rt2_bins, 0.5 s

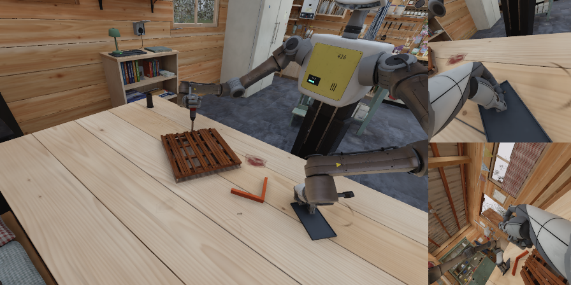R 623 -254 238, -49 85 20, 86 43 27, 0, tips 25 84 119, 26 83 97, 6 38 65, -12 33 62. L 497 317 5, -22 23 -95, 52 85 9, 0, tips 18 -43 122, 19 -58 123, 6 -47 80, -11 -43 72. Base. Camera 1104 475 605, -50 -65 -57, -83 55 9

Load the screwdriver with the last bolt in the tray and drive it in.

0 128 128 128 128 128 128 254 128 128 128 128 128 128 128 128 128 128 128 128 128 128 129 128 128 128 254 128 124 127 129 132 126 128 128 126 128 128 126 128 128 128
